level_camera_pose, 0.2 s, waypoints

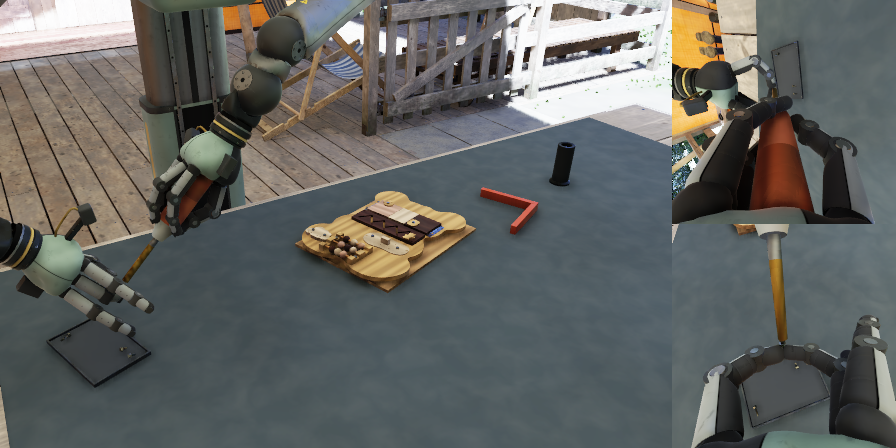R -328 541 746, 61 70 37, 52 0 -85, 0, tips 0 -8 128, 23 87 141, 0 6 130, -23 77 145. L -246 451 798, -54 77 -34, 65 64 40, 27, tips 0 15 144, 23 0 146, 0 -30 147, -23 -1 146. Base. Camera 644, 0 50 87, 100 0 0
R418635437561570537552500415000t500500500i500500500m500500500r500500500 L439613450446577466565564540027t500500500i500500500m500500500r500500500 B500500500

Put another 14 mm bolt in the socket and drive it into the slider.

Rt500503498i500503498m500496497 L438613449446577466565564540012t500483492m500528491
